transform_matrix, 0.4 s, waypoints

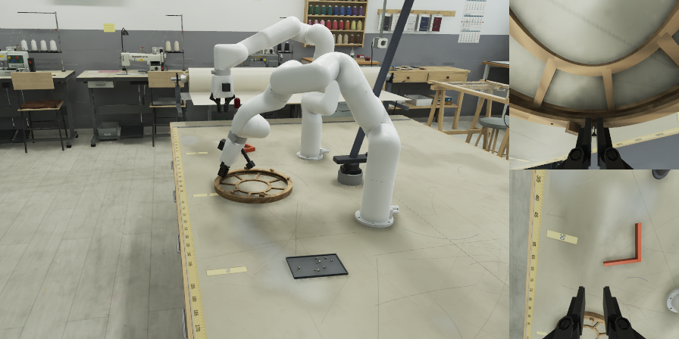R 469 -431 231, 0 0 -100, -97 -25 0, 24. L 514 -80 48, 32 -19 -93, 56 83 2, 7. Camera 728 1462 645, -20 -91 -35, -98 21 2
right matrix: 0.254 -0.967 0.004 0.469 -0.967 -0.254 0.003 -0.431 -0.001 -0.005 -1.000 0.231; gripper: 0.024
left matrix: -0.767 0.557 0.318 0.514 0.524 0.830 -0.190 -0.080 -0.370 0.021 -0.929 0.048; gripper: 0.007

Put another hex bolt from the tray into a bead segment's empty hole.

right matrix: 0.254 -0.967 0.004 0.469 -0.967 -0.254 0.003 -0.431 -0.002 -0.005 -1.000 0.231
left matrix: -0.965 0.164 0.206 0.534 0.163 0.986 -0.019 0.029 -0.207 0.015 -0.978 0.084; gripper: 0.012
